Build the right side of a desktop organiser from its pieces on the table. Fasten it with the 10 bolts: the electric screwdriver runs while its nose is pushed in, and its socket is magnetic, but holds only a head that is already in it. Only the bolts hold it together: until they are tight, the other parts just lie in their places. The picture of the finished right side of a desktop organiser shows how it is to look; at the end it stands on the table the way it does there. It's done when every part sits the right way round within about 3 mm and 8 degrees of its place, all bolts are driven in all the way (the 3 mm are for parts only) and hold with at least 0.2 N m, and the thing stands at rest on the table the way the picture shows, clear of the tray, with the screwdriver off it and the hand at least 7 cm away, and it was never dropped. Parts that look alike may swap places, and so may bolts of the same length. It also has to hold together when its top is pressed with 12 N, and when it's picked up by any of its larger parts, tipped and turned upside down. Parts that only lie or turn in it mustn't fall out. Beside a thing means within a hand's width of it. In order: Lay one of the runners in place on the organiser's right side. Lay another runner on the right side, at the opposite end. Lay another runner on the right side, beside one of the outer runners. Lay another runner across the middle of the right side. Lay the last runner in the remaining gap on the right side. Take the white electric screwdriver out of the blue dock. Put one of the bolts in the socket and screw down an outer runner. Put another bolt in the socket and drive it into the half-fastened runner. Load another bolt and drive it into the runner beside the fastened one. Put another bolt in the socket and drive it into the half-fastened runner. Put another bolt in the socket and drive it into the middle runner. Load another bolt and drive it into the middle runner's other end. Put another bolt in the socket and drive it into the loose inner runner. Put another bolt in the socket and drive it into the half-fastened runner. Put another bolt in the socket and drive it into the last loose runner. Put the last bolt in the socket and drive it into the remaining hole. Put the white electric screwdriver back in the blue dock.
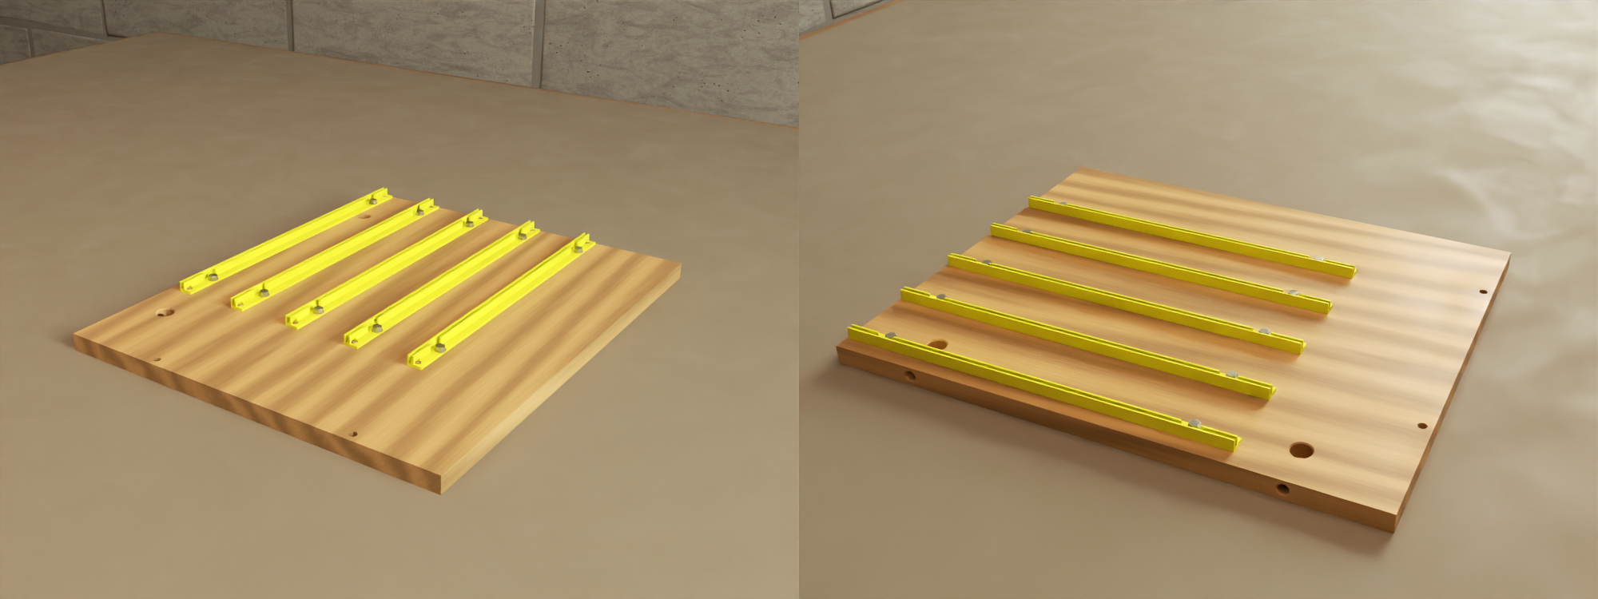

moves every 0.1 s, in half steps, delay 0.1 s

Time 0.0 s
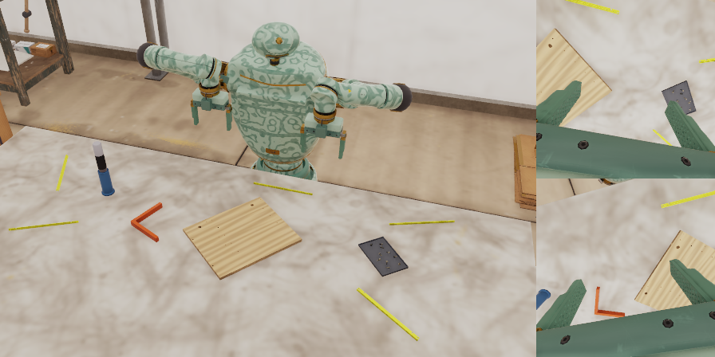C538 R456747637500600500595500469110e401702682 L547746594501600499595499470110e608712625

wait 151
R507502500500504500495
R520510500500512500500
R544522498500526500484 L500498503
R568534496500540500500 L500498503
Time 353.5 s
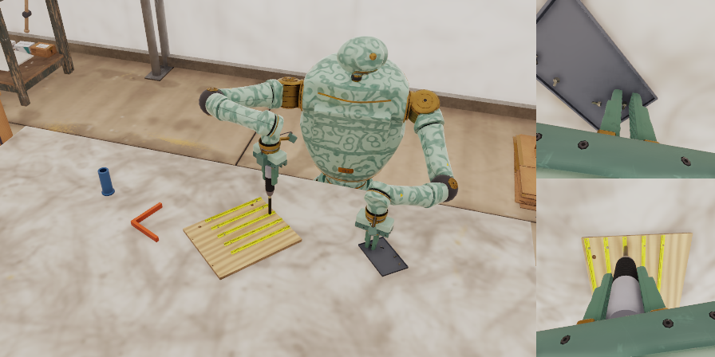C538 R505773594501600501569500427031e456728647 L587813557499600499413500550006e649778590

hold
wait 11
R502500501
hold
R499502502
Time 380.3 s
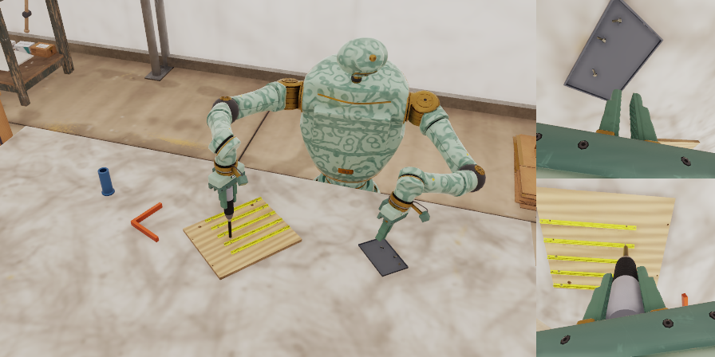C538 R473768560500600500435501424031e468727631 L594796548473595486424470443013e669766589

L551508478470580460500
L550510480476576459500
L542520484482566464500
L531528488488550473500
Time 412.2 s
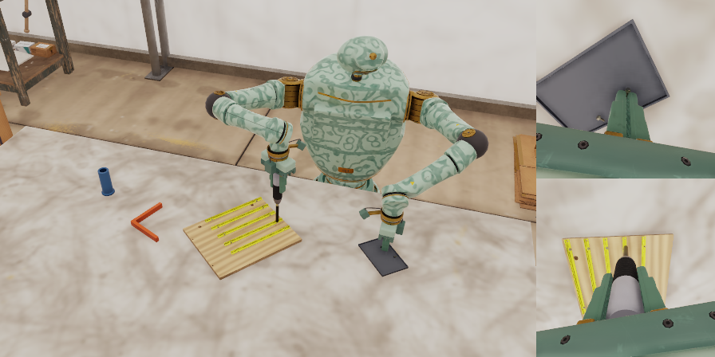C538 R512774585500600500569500427031e463726638 L599813555500600500535500594002e659729583

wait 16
L500500500
R502502501 L500488500
R502504501 L500472500
R502506501 L498450503
R499508502 L492440504500500503500
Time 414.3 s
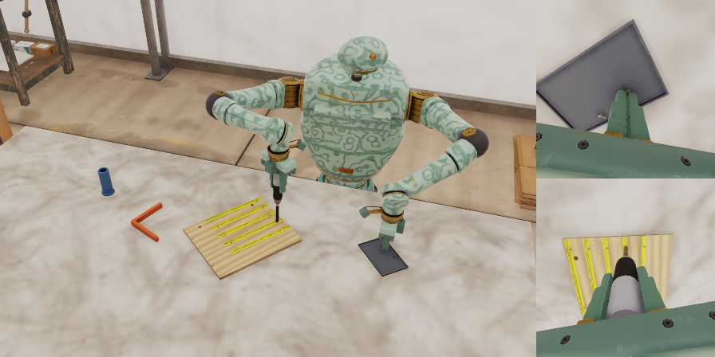C538 R512774585500600501569501427031e463726638 L599811555500600500535500594002e659728584

L470448507504500511500
R500506500 L444466508508500519500
L417484510511502526500
R500506500 L403496512513502532500
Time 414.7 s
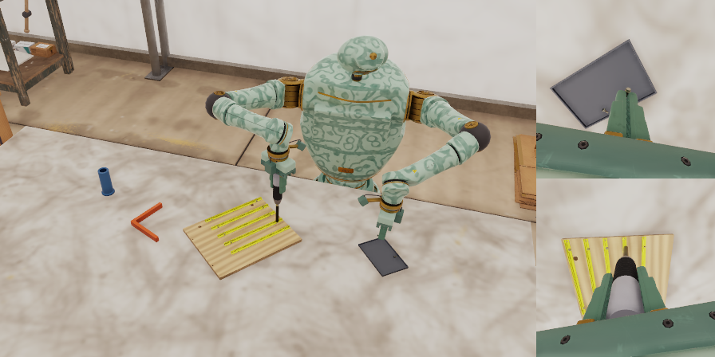C538 R512775585500600500569500427031e463727638 L591800557491600504535500594002e657725584

L396500515514502535500
L396500515514502535500
R502506501 L395500516514502535500
L395500516512502537500e462544491
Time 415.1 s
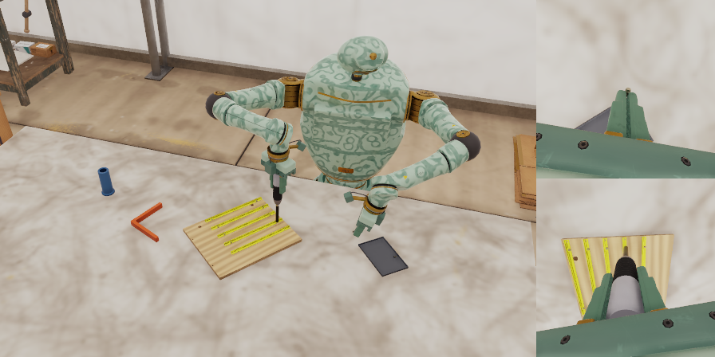C538 R512775585500600501569500427031e463727638 L572800559471595513537499593002e652731582

L396498515512502537500
R500506500 L396498515512500537500
L396498515514500538500
R500508500 L398498516512500537500
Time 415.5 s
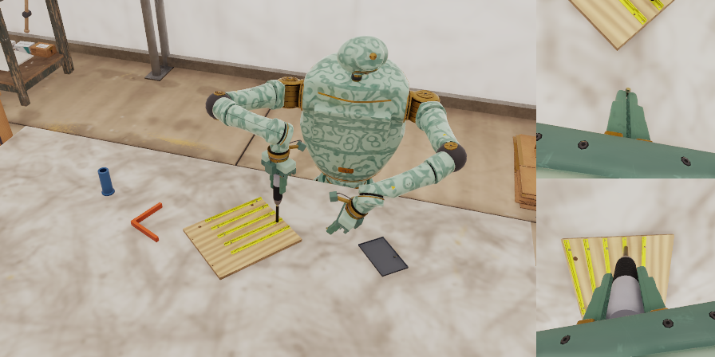C538 R512775585500600501569501427031e463727638 L548800563447581524539499592002e641744580

L402498514512502534500
L412502511512500531500
L434514508508500523500
L461526506504498515500e472550514
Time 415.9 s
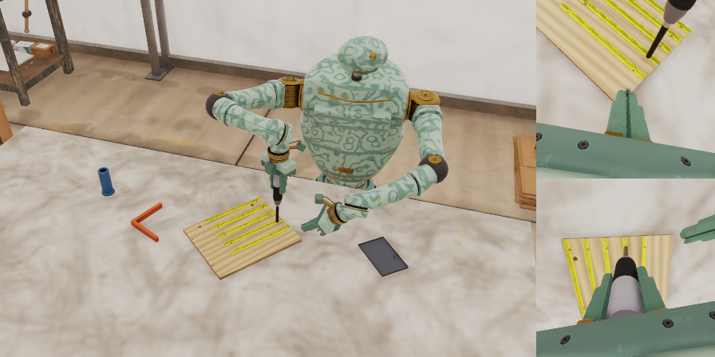C538 R512775585500600501569500427031e463727638 L530799566432566531540499591002e632753582

R500506503 L483534502
L494536501500500503500
L500528500
R500508500501500498500 L500520500
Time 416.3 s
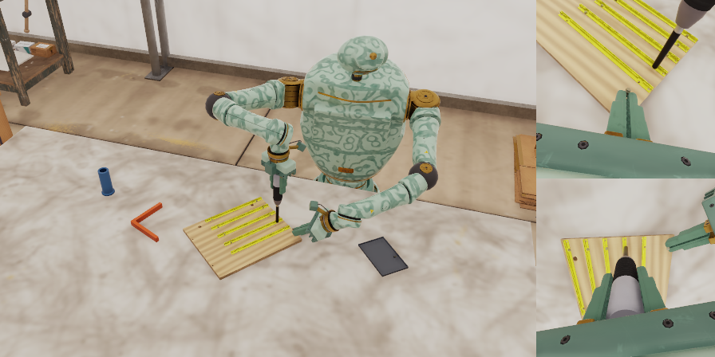C538 R512775585500600500569500427031e463727638 L525807567427561532540500591002e627762585

L500514500
L500510500
L500506500
L502506501
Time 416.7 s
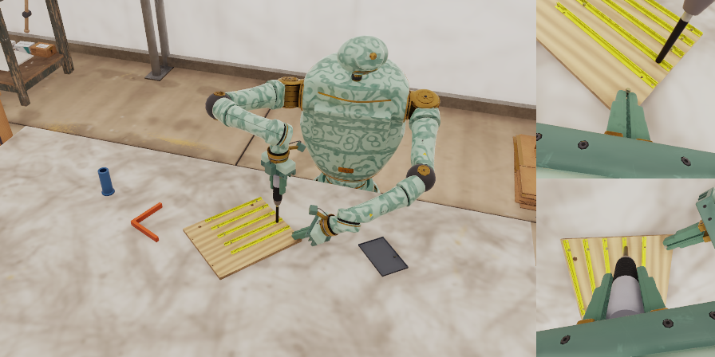C538 R512776585500600500569500427031e463727638 L525809567427560532540500591002e626764585

hold
hold
hold
hold
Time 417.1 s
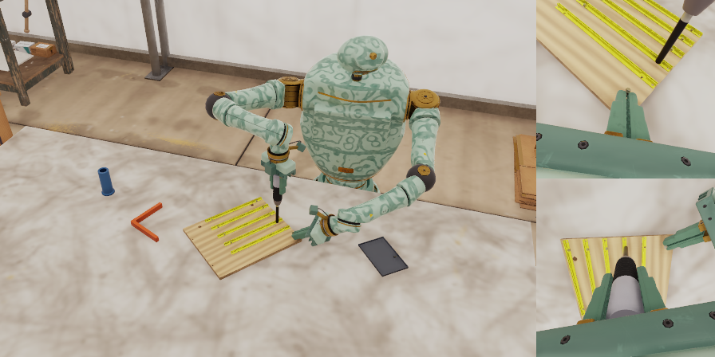C538 R512776585500600500569500427031e463727638 L525809567427560532540500592002e627764585

hold
hold
R502508501
hold
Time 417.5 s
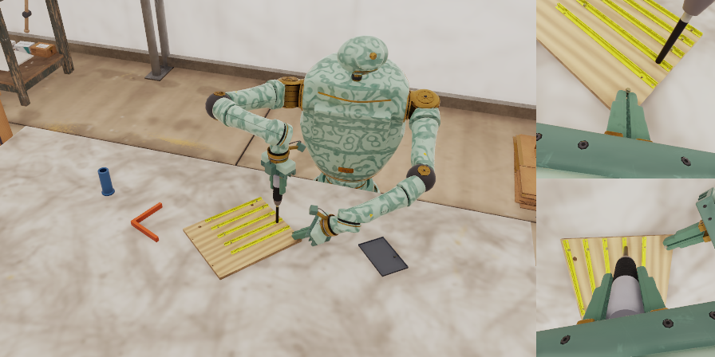C538 R512776585500600500569500427031e463727638 L525809567427560532540500592002e627764585

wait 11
R500506500
R500504500
R500500500
R502496501
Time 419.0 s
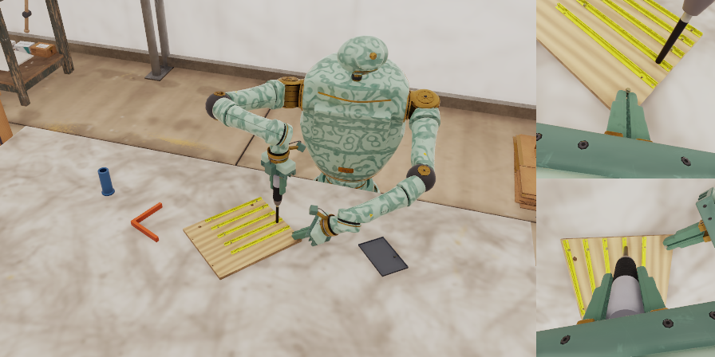C538 R512775585500600501569500427031e463727638 L525809567427560532540500592002e627764585

R502492501
R502490501
R500478500
R502460501
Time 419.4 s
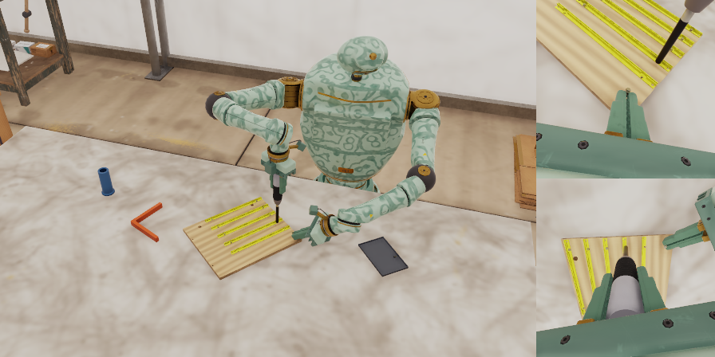C538 R512774585500600501569500427031e463727638 L525809567427560532540500592002e627764585

R506444499 L502502501
R510430497 L502496501
R519416492 L502478504502500501500
R530408487 L502454507502500507500
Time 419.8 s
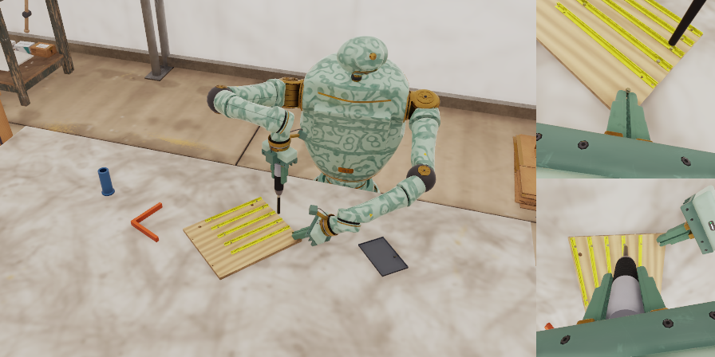C538 R514760584501600501569500427031e466718637 L525807567427560532540500592002e627763585

R536404485 L508436519509500522500
R539404484 L517424538517500538500
R540418483 L518418549521500548500e571562516
R540444483 L516418549521500548500
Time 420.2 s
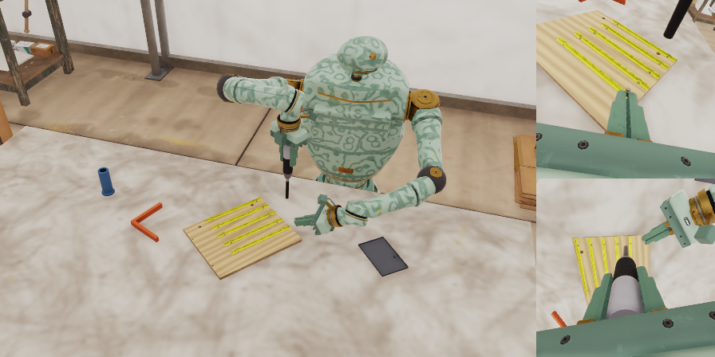C538 R520742581501600501569500427031e474708634 L527795572417543536540500592002e635764584

R534472485 L505436536515502536500e526560525
R524492488 L494460521508502519500
R515502494 L492482511504500508500
hold
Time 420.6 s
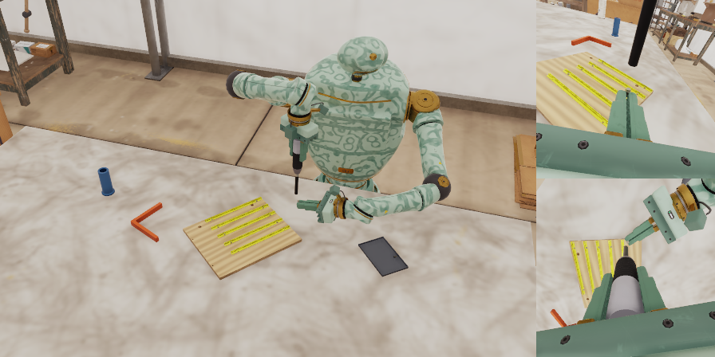C538 R527738578500600501569500427031e481703631 L528783578411522539540500592002e642775588

hold
L500500503
hold
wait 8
R502502504
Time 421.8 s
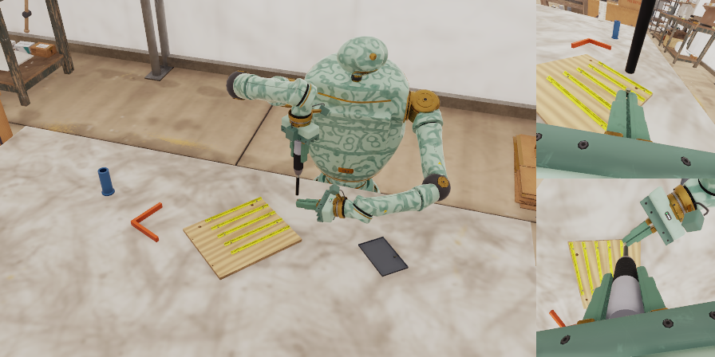C538 R527738577500600501569500427031e482704630 L527783578410521539540500592002e642775588

R504514505
R504522505
R502520504
R502514504
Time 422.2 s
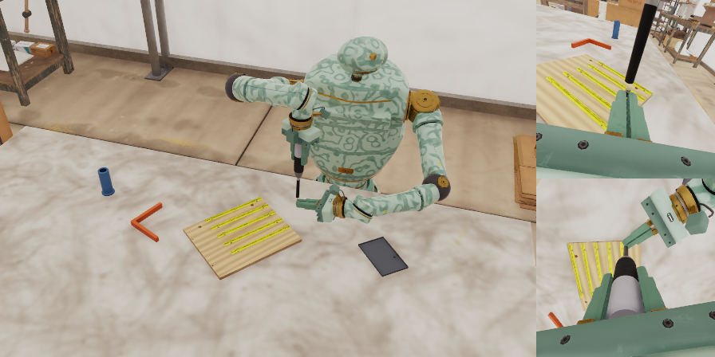C538 R527742578500600501569500427031e480706630 L527783578410521539540500592002e642775588

R502508504
R500504503
hold
R500500503
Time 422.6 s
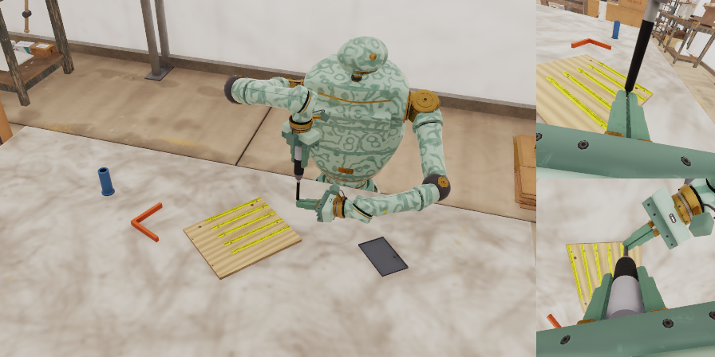C538 R528744578500600501569500427031e480707630 L527783578410521539540500592002e642775588

hold
hold
L500496500
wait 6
R502498501502504501500
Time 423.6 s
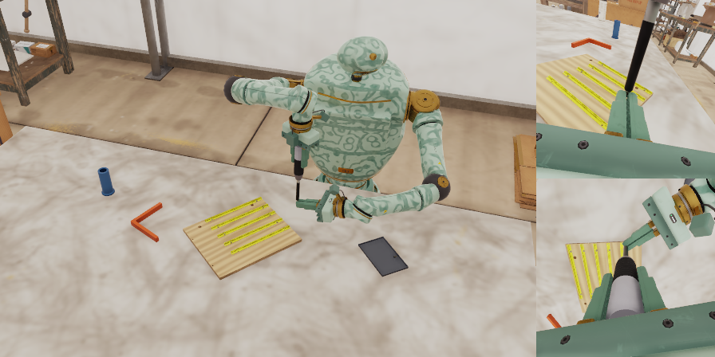C538 R528744578500600500569500427031e480707630 L527783578410521539540500592002e642775588

R502498501502542501500e500512493
R500498503500586500500 Le498506503
R500498503501610498500
R500500503501608498500
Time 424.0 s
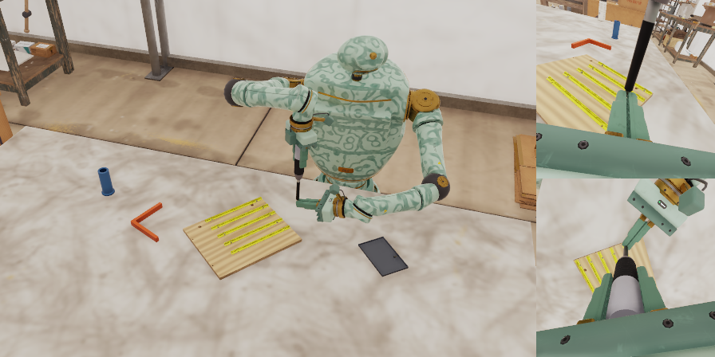C538 R528744578500600500535500406031e480709629 L527783578410521539540500592001e641775589

R502498501500562500500
R502498504500516500500
R500498503502530501500
R502498501503578500500
